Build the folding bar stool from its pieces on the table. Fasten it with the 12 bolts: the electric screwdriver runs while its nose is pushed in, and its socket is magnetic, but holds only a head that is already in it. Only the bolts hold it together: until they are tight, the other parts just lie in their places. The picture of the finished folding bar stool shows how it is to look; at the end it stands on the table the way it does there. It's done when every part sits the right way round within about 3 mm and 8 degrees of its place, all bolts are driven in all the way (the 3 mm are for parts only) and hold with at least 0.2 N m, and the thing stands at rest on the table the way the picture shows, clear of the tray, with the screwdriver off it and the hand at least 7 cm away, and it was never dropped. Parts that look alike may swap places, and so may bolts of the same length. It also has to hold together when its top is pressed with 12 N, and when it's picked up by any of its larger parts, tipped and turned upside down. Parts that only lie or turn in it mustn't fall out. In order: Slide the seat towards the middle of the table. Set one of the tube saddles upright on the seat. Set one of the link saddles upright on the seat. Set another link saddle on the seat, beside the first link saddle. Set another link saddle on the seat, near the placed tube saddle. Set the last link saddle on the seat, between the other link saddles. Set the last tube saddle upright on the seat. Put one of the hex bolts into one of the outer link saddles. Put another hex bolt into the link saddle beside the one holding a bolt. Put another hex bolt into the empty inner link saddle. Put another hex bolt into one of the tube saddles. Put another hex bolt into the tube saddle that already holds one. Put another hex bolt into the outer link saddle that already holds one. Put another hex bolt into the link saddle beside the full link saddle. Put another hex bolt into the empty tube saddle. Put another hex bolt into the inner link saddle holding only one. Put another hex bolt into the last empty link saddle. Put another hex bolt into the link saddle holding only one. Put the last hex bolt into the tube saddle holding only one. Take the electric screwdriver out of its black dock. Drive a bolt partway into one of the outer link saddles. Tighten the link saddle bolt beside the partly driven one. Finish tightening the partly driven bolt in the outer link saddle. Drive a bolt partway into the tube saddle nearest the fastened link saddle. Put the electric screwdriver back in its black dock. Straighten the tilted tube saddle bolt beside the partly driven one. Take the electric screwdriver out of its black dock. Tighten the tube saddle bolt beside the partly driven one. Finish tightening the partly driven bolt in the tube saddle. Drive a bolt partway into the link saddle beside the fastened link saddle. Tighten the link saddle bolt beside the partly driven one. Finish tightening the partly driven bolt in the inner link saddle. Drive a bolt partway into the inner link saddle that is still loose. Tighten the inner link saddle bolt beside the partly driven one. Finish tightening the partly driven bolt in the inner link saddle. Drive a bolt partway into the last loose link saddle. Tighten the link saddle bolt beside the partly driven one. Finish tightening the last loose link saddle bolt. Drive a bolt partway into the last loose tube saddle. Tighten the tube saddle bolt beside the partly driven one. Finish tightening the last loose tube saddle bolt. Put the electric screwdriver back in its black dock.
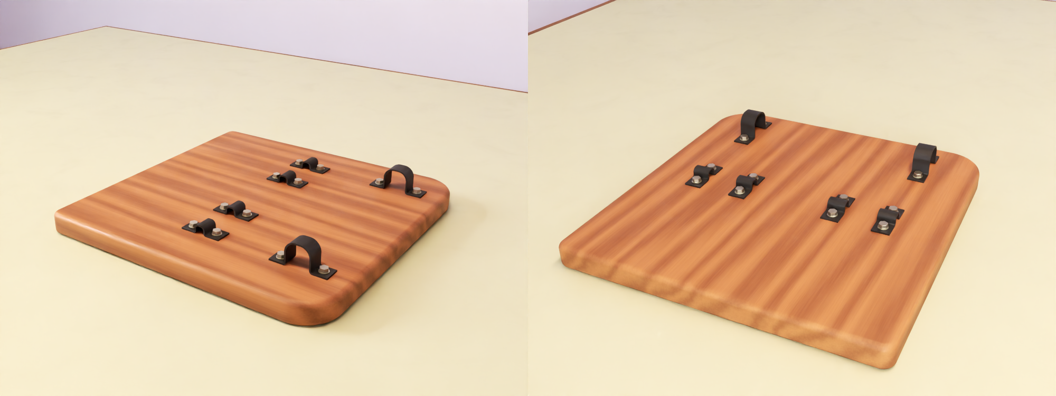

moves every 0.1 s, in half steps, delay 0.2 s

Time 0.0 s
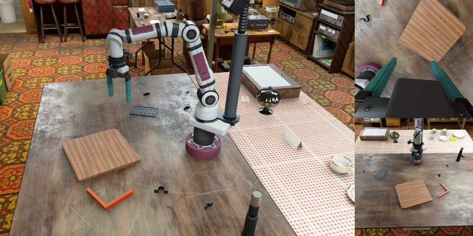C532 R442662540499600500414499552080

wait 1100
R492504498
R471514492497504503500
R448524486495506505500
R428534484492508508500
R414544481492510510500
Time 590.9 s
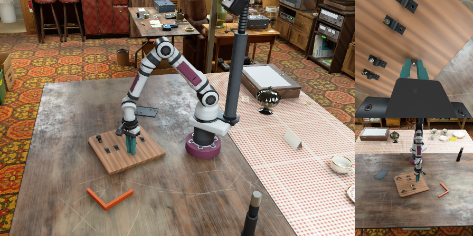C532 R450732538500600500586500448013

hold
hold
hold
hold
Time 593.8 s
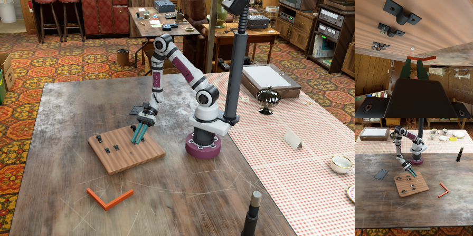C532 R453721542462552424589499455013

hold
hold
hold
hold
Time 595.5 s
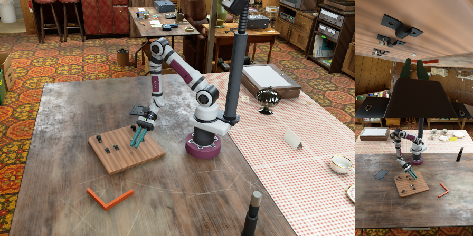C532 R452725541461552424589500454013

R488518481
R489516483
R492510488
R495506493
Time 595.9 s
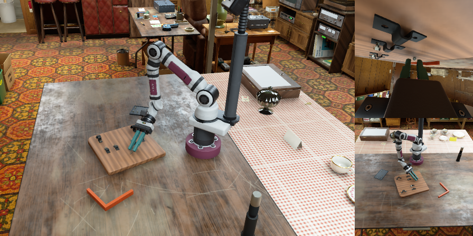C532 R450728538461552424589499454013

hold
hold
hold
hold
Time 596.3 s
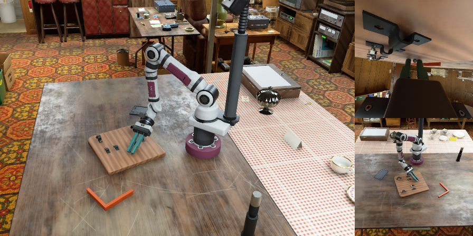C532 R448729536461552424589500454013

R500504500500502500487
hold
hold
hold
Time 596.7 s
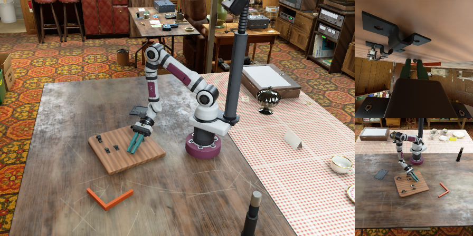C532 R448729536460551424588500453013

hold
hold
hold
hold
hold
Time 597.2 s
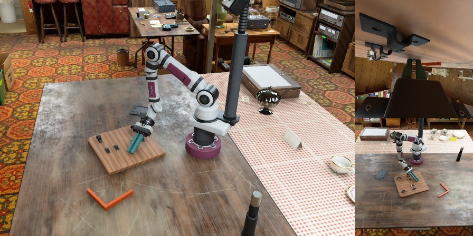C532 R448729536460551424588500453008

hold
hold
R500496500
R500488500
R500482500
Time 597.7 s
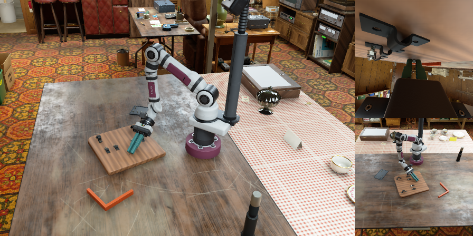C532 R448729536460551424588500453008

R500482498
R500486500
R500494500
hold
